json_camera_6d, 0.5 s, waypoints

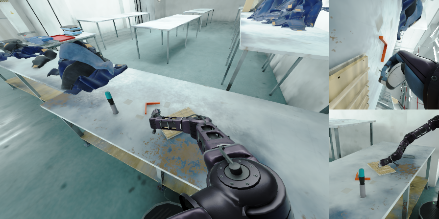R -29 46 837, 56 5 83, -71 -49 51, 0, tips 15 33 90, 16 43 92, 5 36 60, -8 34 54, -18 33 49. Base. Head -34 44. Camera 693, 0 -71 -70
{"arm": {"position": [-0.029, 0.046, 0.837], "rotation": [-0.433, 0.871, 0.234, -0.710, -0.489, 0.507], "gripper": 0.000, "thumb": [0.015, 0.033, 0.090], "index": [0.016, 0.043, 0.092], "middle": [0.005, 0.036, 0.060], "ring": [-0.008, 0.034, 0.054], "little": [-0.018, 0.033, 0.049]}, "base": [0.000, 0.000, 0.000], "head": [-0.594, 0.776]}

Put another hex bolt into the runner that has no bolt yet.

{"arm": {"position": [-0.012, 0.042, 0.851], "rotation": [-0.253, 0.891, 0.376, -0.744, -0.428, 0.513], "gripper": 0.000, "thumb": [0.015, 0.034, 0.089], "index": [0.016, 0.042, 0.091], "middle": [0.005, 0.036, 0.060], "ring": [-0.008, 0.034, 0.054], "little": [-0.018, 0.033, 0.049]}, "base": [0.000, 0.000, 0.000], "head": [-0.594, 0.776]}
